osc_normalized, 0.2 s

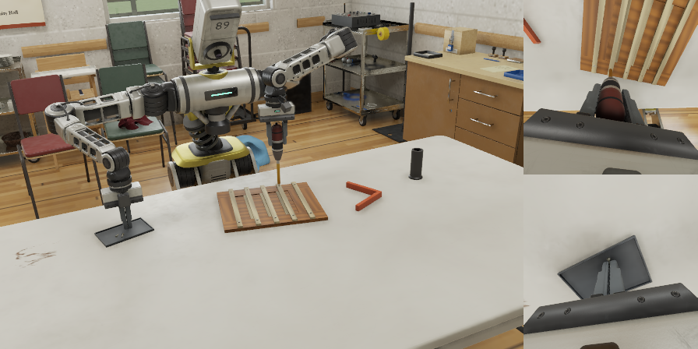R 331 -398 15, 0 0 -100, 1 100 0, 1. L 310 113 179, 1 0 -100, -26 -97 0, 36. Base. Camera 1744 -518 734, -85 34 -39, 39 92 -5

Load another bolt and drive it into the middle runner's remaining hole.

[0.000, 0.000, 0.000, 0.000, 0.000, 0.000, 1.00, 0.000, 0.000, 0.000, 0.000, 0.000, 0.000, 1.00, 0.000, 0.000, 0.000]
